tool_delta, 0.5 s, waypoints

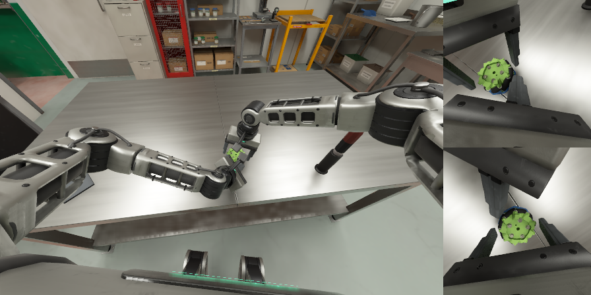R 61 474 364, -17 99 4, -96 -17 24, 88. L 75 490 314, 47 60 65, 52 40 -75, 0. Base. Head 5 50. Camera 513, 0 77 64, 100 0 0

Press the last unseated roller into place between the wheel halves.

R500500500 L499498505
